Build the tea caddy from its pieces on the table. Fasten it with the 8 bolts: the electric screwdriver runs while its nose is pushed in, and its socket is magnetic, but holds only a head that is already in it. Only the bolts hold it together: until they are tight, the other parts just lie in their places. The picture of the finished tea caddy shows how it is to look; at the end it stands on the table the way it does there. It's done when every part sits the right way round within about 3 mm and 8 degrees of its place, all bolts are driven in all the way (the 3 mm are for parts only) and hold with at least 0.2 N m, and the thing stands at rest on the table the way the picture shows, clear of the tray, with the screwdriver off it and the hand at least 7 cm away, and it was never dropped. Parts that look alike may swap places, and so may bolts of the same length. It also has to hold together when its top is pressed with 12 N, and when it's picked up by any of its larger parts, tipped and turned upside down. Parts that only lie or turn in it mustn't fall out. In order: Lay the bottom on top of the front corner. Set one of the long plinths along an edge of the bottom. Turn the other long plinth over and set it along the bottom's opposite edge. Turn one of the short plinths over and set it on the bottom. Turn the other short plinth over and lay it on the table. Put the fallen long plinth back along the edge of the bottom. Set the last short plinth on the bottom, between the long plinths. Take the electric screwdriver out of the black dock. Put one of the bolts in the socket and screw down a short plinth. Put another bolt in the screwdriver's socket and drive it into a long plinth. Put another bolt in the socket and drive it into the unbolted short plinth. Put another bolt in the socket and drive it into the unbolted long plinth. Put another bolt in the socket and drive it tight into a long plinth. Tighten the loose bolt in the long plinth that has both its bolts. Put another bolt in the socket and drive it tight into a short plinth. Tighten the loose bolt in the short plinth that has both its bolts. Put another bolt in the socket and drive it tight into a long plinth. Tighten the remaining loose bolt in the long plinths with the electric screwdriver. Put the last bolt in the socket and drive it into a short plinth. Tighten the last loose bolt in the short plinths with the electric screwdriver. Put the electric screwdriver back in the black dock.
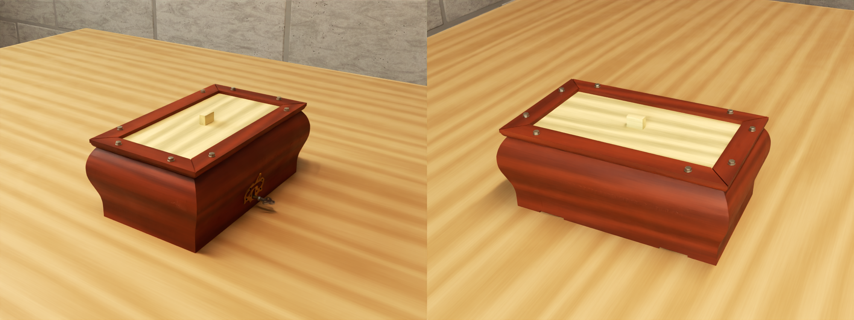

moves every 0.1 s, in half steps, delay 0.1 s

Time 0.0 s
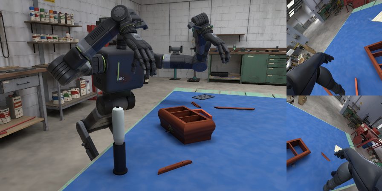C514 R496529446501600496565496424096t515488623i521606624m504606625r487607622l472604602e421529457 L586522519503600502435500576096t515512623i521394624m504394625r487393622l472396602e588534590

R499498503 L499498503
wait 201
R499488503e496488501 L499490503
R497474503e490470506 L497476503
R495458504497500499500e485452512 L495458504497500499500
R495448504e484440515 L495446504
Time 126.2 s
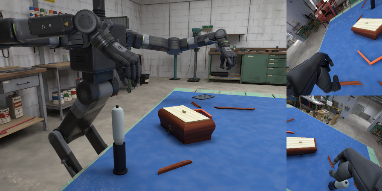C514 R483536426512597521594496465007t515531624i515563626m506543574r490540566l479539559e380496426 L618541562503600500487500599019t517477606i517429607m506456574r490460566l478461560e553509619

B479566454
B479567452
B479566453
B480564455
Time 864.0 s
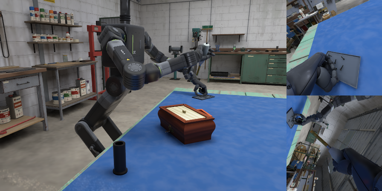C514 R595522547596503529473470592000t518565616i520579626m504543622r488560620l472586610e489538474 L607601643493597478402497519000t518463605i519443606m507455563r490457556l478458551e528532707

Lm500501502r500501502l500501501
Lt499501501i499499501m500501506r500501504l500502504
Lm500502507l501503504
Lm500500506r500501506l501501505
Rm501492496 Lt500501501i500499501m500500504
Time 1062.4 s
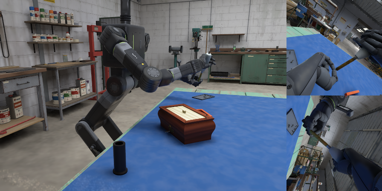C514 R608537577594509532472471591000t518567615i521579626m505542621r488559620l473579609e507545495 L588565594520534408402501479000t518458605i519449606m506455563r489457556l478459551e487575665

Ri499495500 L499486492t503486490i503513492
L499486492t502488493i502510494m500500501
Lt502487492i502511493r500501501l501500501
Lt502486491i502512492
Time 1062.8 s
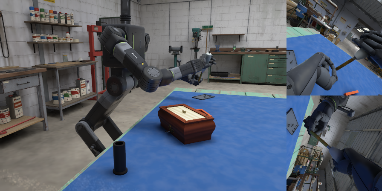C514 R608536577594509532472471591000t518567615i520578626m505542621r488559620l473579609e507545494 L588564594520535408402500479000t518457606i519449607m506455563r489457556l478459551e488575665

Rm501492496 L500490496m500500501
L500492496i502513491
Lt502486490i502514491
Lt503485489i503514490
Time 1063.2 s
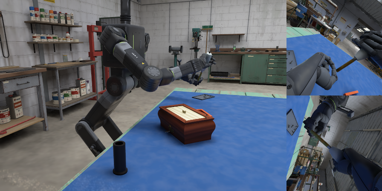C514 R608536577594510532472470591000t518567615i520578626m504542622r488559620l473579609e507544494 L588564594520535408402500479000t518457606i520449607m506455564r490458557l478459552e488575665

Rm501491495 L498490494t503484489i503515490m500500499
Lt503485489i503514490
Ri501496500 Lt503485490
Lt503487491i503513492m500500501
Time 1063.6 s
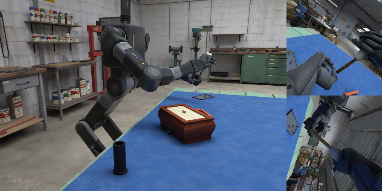C514 R608536577594510533472470591000t518567615i520578626m505543622r488559620l473579609e507544494 L588563594520535408402500479000t517456606i519449607m506455563r490458557l478459552e488575665

hold
Lt502489493i502511493
L499496496t502493495i502508495m500500501r500500501l501500501
R497496499501500502500 L499498498t501495497i501506497m500500502
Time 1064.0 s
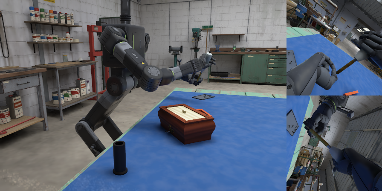C514 R608536577594510533472470591000t518567615i521578626m505543622r488559620l473579609e507544494 L588563594520534408402500479000t517456607i519449608m506455564r490458557l478459552e488575665

Lr500500502l500501502
Ll500501501
L497498499i501505497m500500501r500501501
Ll501500501
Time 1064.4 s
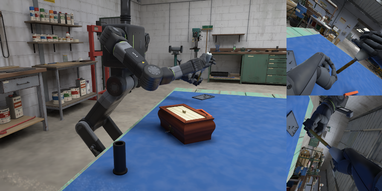C514 R608536577594511533471470591000t518567615i521579626m505543622r488559620l473579609e508543493 L588564594520534408402501479000t517456607i519449608m506456566r490458559l478460553e488575665

Lt501496497
Lt501497498i501504498m500500501r500500501
Li501503498m500500502l500500501
L499498498t501498499i500502499m500501503r500500502l500501502
L498502501r500501502
L497508503
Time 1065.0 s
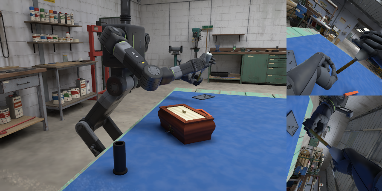C514 R608536577594511533471470591000t518567615i521579626m505543622r488559620l473579609e508543493 L588564594520534408402501479000t517457607i519449608m507456569r490459561l479460555e488575666

R500498500 L495518508m500500501
L494522511t501499499r500500501l500500501
Rt502520486 L494524513m500500502
L498520511r500500501
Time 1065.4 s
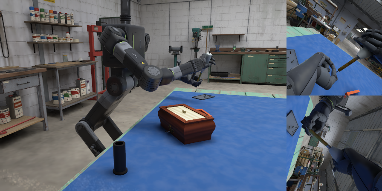C514 R608536577594511533472470591000t518567615i521579626m505543622r488559620l473579609e507544494 L587567596520534408402501479000t517457607i519449608m507457570r490459562l478461557e486574669

L499516509
L498512507i500501499
hold
hold
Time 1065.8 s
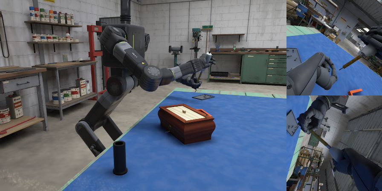C514 R608536577594511533472470591000t518567615i521579626m505543622r488559620l473579609e507544494 L587571598520534408402501479000t517457607i519449608m507457571r490459563l478461557e486573671

hold
Lt501498499i500502499
hold
hold
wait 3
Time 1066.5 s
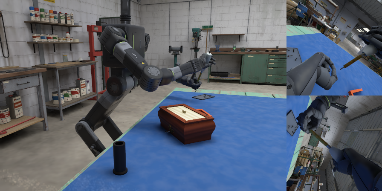C514 R608536577594511533472470591000t518567615i521579626m505543622r488559620l473579609e507544494 L587571598520534408402501479000t517457607i519449608m507457571r490459563l478461557e486573671

hold
L500498500
Ri499495500
hold
Ri500495500
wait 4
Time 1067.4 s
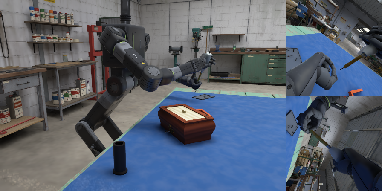C514 R608536577594511533472470591000t518567615i521579626m505543622r488559620l473579609e507544494 L587571598520534408402501479000t517457607i519449608m507457571r490459563l478461557e486573671

hold
hold
hold
hold
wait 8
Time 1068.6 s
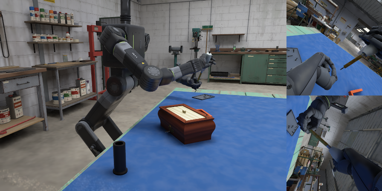C514 R608536577594511533472470591000t518567615i521579626m505543622r488559620l473579609e507544494 L587571598520534408402501479000t517457607i519449608m507457571r490459563l478461557e486573671

hold
hold
hold
hold
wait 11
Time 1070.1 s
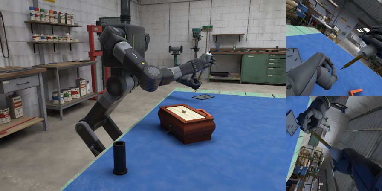C514 R608536577594511533472470591000t518567615i521579626m505543622r488559620l473579609e507544494 L587571598520534408402501479000t517457607i519449608m507457571r490459563l478461557e486573671

R499496498
R496490495
R493482488
R487474473500500500500
R482470458 L500494500504504500500t501499499i500501499
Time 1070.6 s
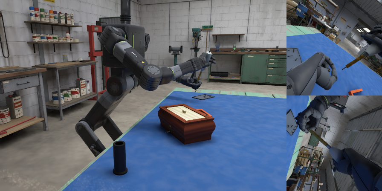C514 R607534575594510533472470591000t518567615i521579626m505543622r488559620l473579609e507542491 L587571598520534408402501479000t517457607i519449608m507457571r490459563l478461557e486573671

R476466438 L504484505511510502500t501502500i500498500m500499501r500500501l501500501
R474464426 L509470512522518502500t500506500i499494500m500500502r500500502l500500502
R474466420500500500500 L513458518534530504500t500508500i499493500l500500502
R474470420 L516448524544538502500t500506500m499500502r500500502
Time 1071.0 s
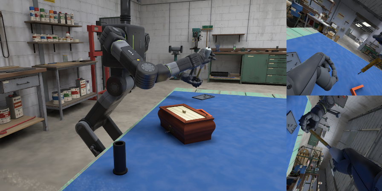C514 R601527561594510533472470591000t518567615i521579626m505543622r488559620l473579609e499538481 L589566600508547412400501491000t517462607i519444607m507457573r490459565l478461559e497569681

R474472426 L516444526547542499500
R477476440500500500500 L515442522545542495500
R482484460m501490494 L514442520545540494500
R490490474 L512448519542538492500
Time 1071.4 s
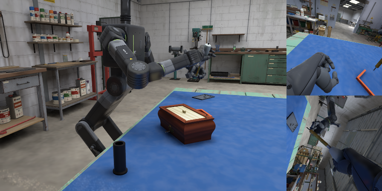C514 R597523549594509533471470591000t518567615i521579626m505542621r488559620l473579609e492537475 L591555604487573433402501520001t517465607i518441607m506457574r490459566l478461559e523553695

R495494487 L508460516533530492500
Rm501491495 L504474511523522493500
L500486506
L499492503
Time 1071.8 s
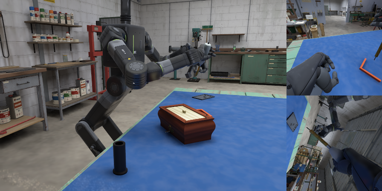C514 R597522547594509533471470591000t518567615i521579626m505542621r488559620l473579609e491537475 L593550607481584450407500536001t517465607i518441607m506457574r490459566l478461559e533543698

hold
hold
hold
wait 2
B499497500
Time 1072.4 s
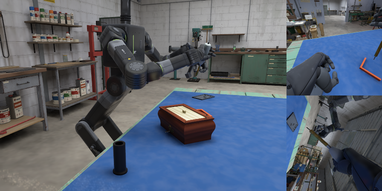C514 R597522547594509532471470591000t518567615i521579626m505542621r488559620l473579609e491537475 L593550607481584449407500536001t517465607i518441607m506457574r490459566l478461559e533543698

B497487500
B495473500
B492459499
B490449499
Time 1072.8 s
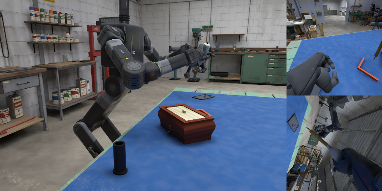C514 R592522539594510532472471591000t518567615i521579626m505542621r488559620l473579609e484537466 L588550599481584449407500536001t517465607i518441607m506457574r490459566l478461559e528544689

R493496492500500500500 B488443499
B488442499
B488443499
B490450499
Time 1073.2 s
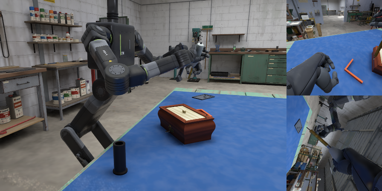C514 R577522516594509532472471591000t518567615i521579626m505542621r488559620l473579609e471537444 L573550575481584450407501536001t517465607i518441607m506457574r490459566l478461559e514544668

R502498506 B492459500
B494472500
B497486500
hold
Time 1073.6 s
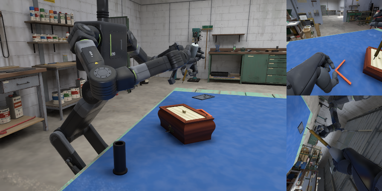C514 R569522504594509532472470591000t518567615i521579626m505542621r488559620l473579609e464537433 L566550563481584450407501536001t517465607i518441607m506457574r490459566l478461559e507543656

hold
hold
hold
hold
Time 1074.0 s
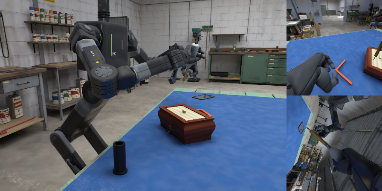C514 R571522506594509532472471591000t518567615i521579626m505542621r488559620l473579609e464537433 L567550565481584449407500536001t517465607i518441607m506457574r490459566l478461559e507544656

hold
Rm501492496
hold
hold
